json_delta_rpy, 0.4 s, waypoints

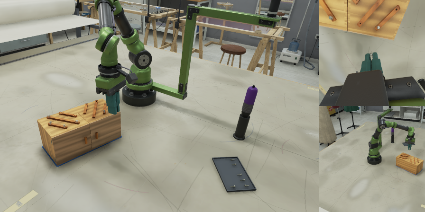R 361 149 927, -1 6 -100, -99 -11 0, 6. Camera 879 607 1348, -75 -42 -51, -52 85 6

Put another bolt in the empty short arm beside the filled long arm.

{"arm": {"position": {"x": 31.5, "y": -68.3, "z": 17.8}, "rotation": {"roll": -11.7, "pitch": -1.3, "yaw": -10.0}, "grip": 0.00}}
